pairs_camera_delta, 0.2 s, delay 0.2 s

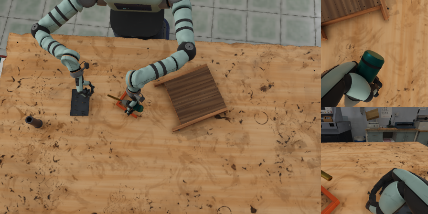R -341 -71 1430, 64 37 67, -41 91 -11, 0, tips 15 32 90, 16 43 92, 6 37 58. L -157 27 1349, -55 80 24, -38 2 -93, 0, tips 14 -44 99, 19 -44 104, 4 -34 99. Base. Camera 1466, 1 -25 -97

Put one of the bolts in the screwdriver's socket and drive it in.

R: position x=+34 y=+3 z=-11 rotation rx=+2.5 ry=+1.9 rz=+0.7 thumb thumb_x=+1 thumb_y=+2 thumb_z=-1 index index_x=+0 index_y=-2 index_z=-1 middle middle_x=+0 middle_y=+0 middle_z=+0 | L: position x=+0 y=-1 z=-1 rotation rx=+0.2 ry=+0.1 rz=+0.0 thumb thumb_x=+12 thumb_y=-16 thumb_z=-10 index index_x=-3 index_y=+17 index_z=-9 middle middle_x=+0 middle_y=+0 middle_z=-1
